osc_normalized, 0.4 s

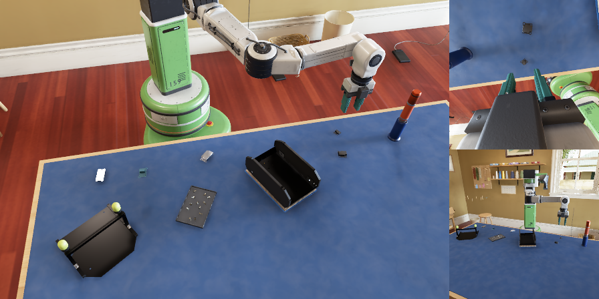R 859 329 925, 0 -1 -100, -28 -96 1, 41. Base. Camera 1489 -558 1819, -57 33 -75, 49 87 0

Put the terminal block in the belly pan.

[0.002, 0.006, -0.211, 0.000, 0.000, 0.000, 0.32, 0.000, 0.000, 0.000]
